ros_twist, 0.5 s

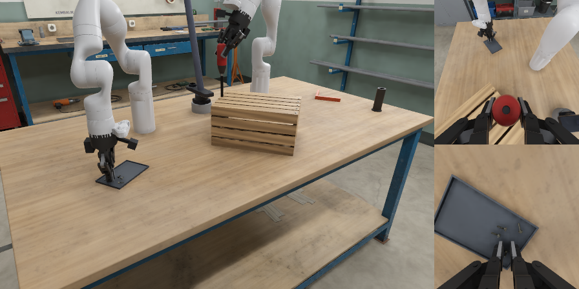R 381 -581 28, 0 0 -100, 88 -48 0, 11. L 286 -83 339, -4 -58 -82, -100 8 0, 37. Camera 1245 -787 534, -73 52 -44, 58 82 0

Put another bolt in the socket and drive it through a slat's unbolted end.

right_twist: {linear: {x: 0.000, y: 0.000, z: 0.000}, angular: {x: 0.00, y: 0.00, z: 0.00}}
right_gripper: {position: 0.000}
left_twist: {linear: {x: 0.000, y: 0.000, z: 0.000}, angular: {x: 0.00, y: 0.00, z: 0.00}}
left_gripper: {position: 0.027}
